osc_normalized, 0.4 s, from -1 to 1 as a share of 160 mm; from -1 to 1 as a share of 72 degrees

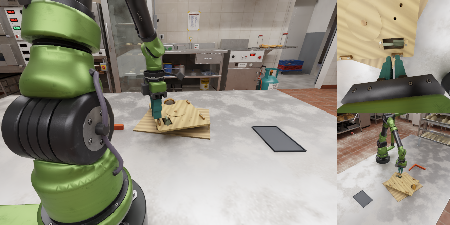R 338 -91 69, -1 0 -100, -94 -34 1, 12. Camera -174 -122 314, 90 -2 -43, -3 -100 -1

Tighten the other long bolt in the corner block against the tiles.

[-0.002, -0.002, -0.023, 0.000, 0.000, 0.060, 0.75]
